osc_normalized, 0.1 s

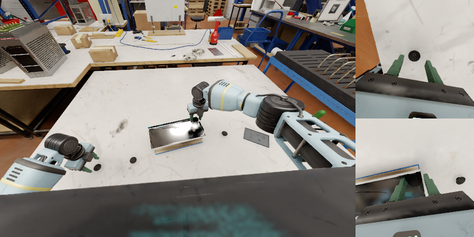R 575 -152 110, 0 1 -100, 19 -98 -1, 46. L 359 406 60, 0 0 -100, 98 -17 0, 56. Base. Camera 112 -6 664, 65 -5 -76, -8 -100 0

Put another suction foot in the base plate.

[0.000, 0.000, 0.009, 0.000, 0.000, 0.000, 0.06, -0.003, 0.000, -0.009, 0.000, 0.000, 0.000, -0.01, 0.000, 0.000, 0.000]
